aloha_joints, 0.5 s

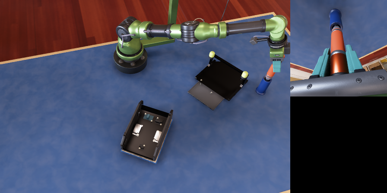R joints -40 67 72 36 -96 95 -12, 345 558 186, 18 30 -94, -85 53 1, 35. Camera 962 -178 1086, -55 15 -82, 26 97 0
[-0.700, 1.161, 1.249, 0.636, -1.668, 1.650, -0.201, 0.37]

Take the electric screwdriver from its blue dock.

[-0.614, 1.047, 1.340, 0.763, -1.709, 1.663, -0.144, 0.26]
